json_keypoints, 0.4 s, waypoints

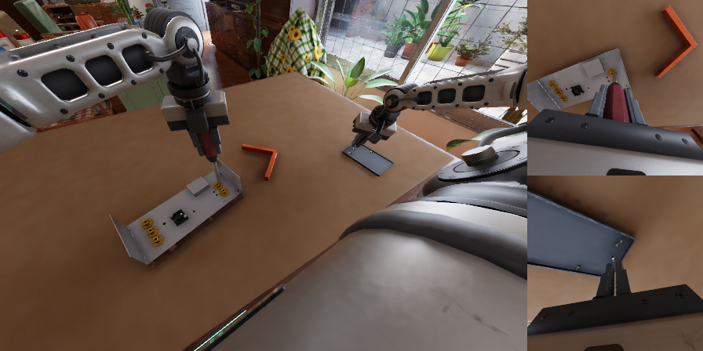R 342 -604 27, 28 -11 -95, 73 67 14, 5. L 436 -107 169, 1 0 -100, -36 -93 0, 28. Base. Head -33 50. Camera 105 -42 444, 54 -35 -77, -55 -84 0
{"right": {"points": [308.1, -591.1, 141.5, 332.7, -612.5, 25.3, 351.1, -595.5, 28.8]}, "left": {"points": [435.1, -106.7, 289.2, 427.2, -129.4, 169.2, 444.5, -84.4, 169.2]}, "base": [0.0, 0.0, 0.000], "head": [-0.578, 0.872]}

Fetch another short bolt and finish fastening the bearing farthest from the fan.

{"right": {"points": [307.0, -588.8, 133.3, 330.7, -611.1, 17.0, 350.8, -592.5, 20.9]}, "left": {"points": [435.1, -106.8, 284.1, 432.2, -116.4, 164.1, 439.4, -97.7, 164.1]}, "head": [-0.575, 0.870]}
